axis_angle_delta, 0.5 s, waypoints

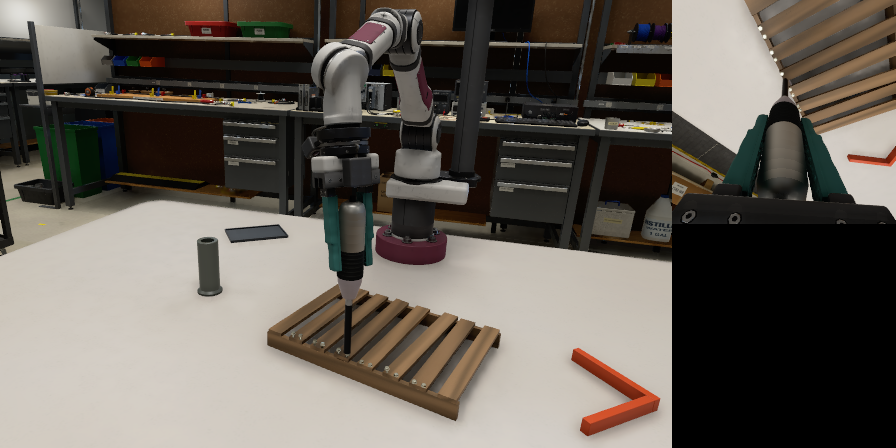R 535 -13 182, 14 14 -98, -70 72 0, 36. Camera 1126 136 428, -91 -27 -31, -29 96 3

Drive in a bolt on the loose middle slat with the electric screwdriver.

position: -0.1 -0.1 -0.3; rotation: -0.80 0.60 -0.01 0.8; gripper: 2.6
